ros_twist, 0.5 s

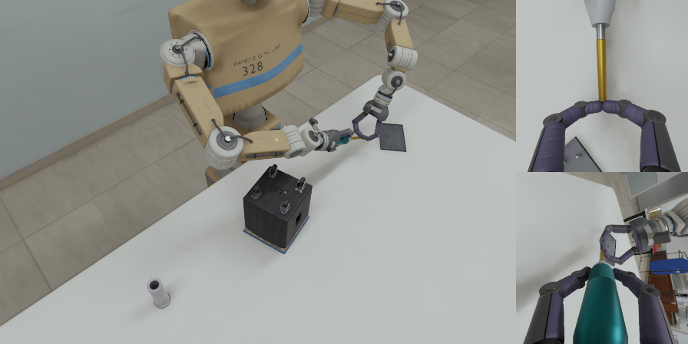R 378 107 129, 2 86 -51, 42 45 79, 25, tips 0 -22 146, 0 20 146. L 380 215 63, 0 -50 -87, -100 0 0, 0, tips 0 8 130, 0 -6 131. Base. Camera 875 -719 1038, -49 43 -76, 67 74 -2

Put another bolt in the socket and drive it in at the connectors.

right_twist: {linear: {x: 0.000, y: 0.000, z: 0.000}, angular: {x: 0.00, y: 0.00, z: 0.00}}
right_gripper: {position: 0.011}
right_thumb: {thumb_x: 0.000, thumb_y: 0.000, thumb_z: 0.000}
right_index: {index_x: 0.000, index_y: 0.000, index_z: 0.000}
left_twist: {linear: {x: 0.000, y: 0.000, z: 0.000}, angular: {x: 0.00, y: 0.00, z: 0.00}}
left_gripper: {position: 0.014}
left_thumb: {thumb_x: 0.000, thumb_y: 0.013, thumb_z: 0.000}
left_index: {index_x: 0.000, index_y: -0.015, index_z: 0.000}
cmd_vel: {linear: {x: 0.000, y: 0.000}, angular: {z: 0.000}}
